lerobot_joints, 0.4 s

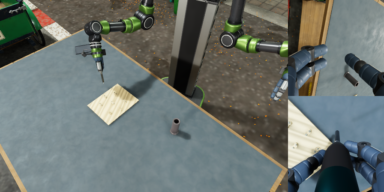R joints 26 8 100 35 -87 123, 525 -365 163, 1 1 -100, -81 -58 -1, 21, tips 0 -20 144, 12 20 146, -12 17 146. L joints 68 1 112 70 -86 114, 400 541 257, 54 -8 -84, 82 -15 55, 26, tips 0 22 146, 12 -21 147, -12 -21 147. Torso joints 698. Base. Camera 1194 251 992, -56 -28 -78, -44 90 0
{"right_j1.pos": 26.0, "right_j2.pos": 8.0, "right_j3.pos": 100.3, "right_j4.pos": 35.0, "right_j5.pos": -87.0, "right_j6.pos": 123.1, "right_grip.pos": 17, "right_thumb_x.pos": 0.0, "right_thumb_y.pos": -20.0, "right_thumb_z.pos": 144.2, "right_index_x.pos": 11.5, "right_index_y.pos": 19.8, "right_index_z.pos": 146.0, "right_middle_x.pos": -11.5, "right_middle_y.pos": 16.9, "right_middle_z.pos": 145.9, "left_j1.pos": 68.3, "left_j2.pos": 1.3, "left_j3.pos": 111.7, "left_j4.pos": 70.0, "left_j5.pos": -85.9, "left_j6.pos": 114.4, "left_grip.pos": 20, "left_thumb_x.pos": 0.0, "left_thumb_y.pos": 22.1, "left_thumb_z.pos": 145.7, "left_index_x.pos": 11.5, "left_index_y.pos": -20.9, "left_index_z.pos": 146.8, "left_middle_x.pos": -11.5, "left_middle_y.pos": -20.7, "left_middle_z.pos": 146.7, "t1.pos": 698.5, "forward.pos": 0.0, "left.pos": 0.0, "turn_left.pos": 0.0}

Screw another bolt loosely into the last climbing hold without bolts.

{"right_j1.pos": 10.8, "right_j2.pos": 10.3, "right_j3.pos": 97.2, "right_j4.pos": 27.7, "right_j5.pos": -76.9, "right_j6.pos": 137.3, "right_grip.pos": 5, "right_thumb_x.pos": 0.0, "right_thumb_y.pos": -1.5, "right_thumb_z.pos": 136.9, "right_index_x.pos": 11.5, "right_index_y.pos": -0.7, "right_index_z.pos": 137.3, "right_middle_x.pos": -11.5, "right_middle_y.pos": 1.4, "right_middle_z.pos": 139.5, "left_j1.pos": 68.4, "left_j2.pos": 1.3, "left_j3.pos": 111.7, "left_j4.pos": 70.1, "left_j5.pos": -86.0, "left_j6.pos": 114.3, "left_grip.pos": 21, "left_thumb_x.pos": 0.0, "left_thumb_y.pos": 22.2, "left_thumb_z.pos": 145.6, "left_index_x.pos": 11.5, "left_index_y.pos": -20.2, "left_index_z.pos": 146.8, "left_middle_x.pos": -11.5, "left_middle_y.pos": -20.7, "left_middle_z.pos": 146.6, "t1.pos": 698.6, "forward.pos": 0.0, "left.pos": -0.1, "turn_left.pos": 0.0}
